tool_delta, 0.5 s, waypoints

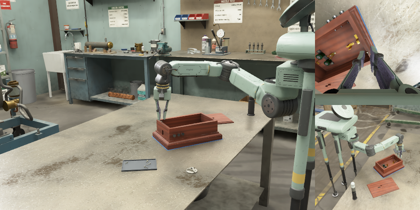R 7 463 1457, -6 99 9, -100 -6 7, 14. Base. Camera 1359, -1 27 96, 100 3 0

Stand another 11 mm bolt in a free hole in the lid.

R501499502475478584500
